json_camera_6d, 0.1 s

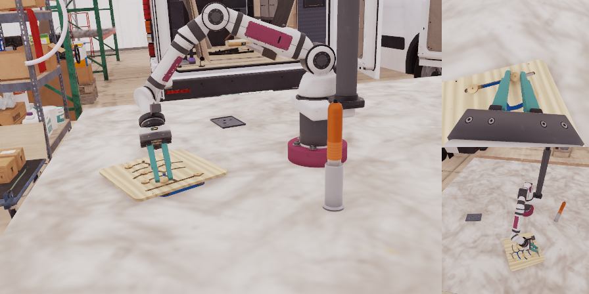R -144 73 1088, 24 87 -43, -96 16 -22, 21. Camera 443, -6 -95 -31
{"arm": {"position": [-0.144, 0.073, 1.088], "rotation": [0.127, -0.468, -0.874, -0.962, 0.156, -0.224], "gripper": 0.021}}

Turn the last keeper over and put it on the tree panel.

{"arm": {"position": [-0.143, 0.077, 1.090], "rotation": [0.127, -0.468, -0.874, -0.962, 0.156, -0.224], "gripper": 0.016}}
